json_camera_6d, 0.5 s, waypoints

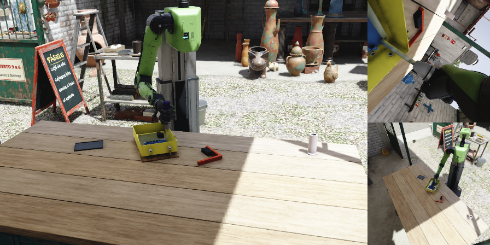R -102 -12 1771, -30 40 -87, 95 14 -27, 0, tips 37 65 102, 19 34 73, 5 33 72, -9 30 66. Base. Camera 1590, -3 -93 -37
{"arm": {"position": [-0.102, -0.012, 1.771], "rotation": [-0.011, 0.906, 0.423, 0.953, 0.137, -0.269], "gripper": 0.000, "thumb": [0.037, 0.065, 0.102], "index": [0.019, 0.034, 0.073], "middle": [0.005, 0.033, 0.072], "ring": [-0.009, 0.030, 0.066]}, "base": [0.000, 0.000, 0.000]}

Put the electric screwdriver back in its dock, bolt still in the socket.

{"arm": {"position": [-0.102, -0.017, 1.770], "rotation": [-0.006, 0.904, 0.427, 0.953, 0.135, -0.271], "gripper": 0.000, "thumb": [0.034, 0.072, 0.098], "index": [0.022, 0.044, 0.054], "middle": [0.005, 0.045, 0.057], "ring": [-0.010, 0.044, 0.054]}, "base": [0.000, 0.000, 0.000]}
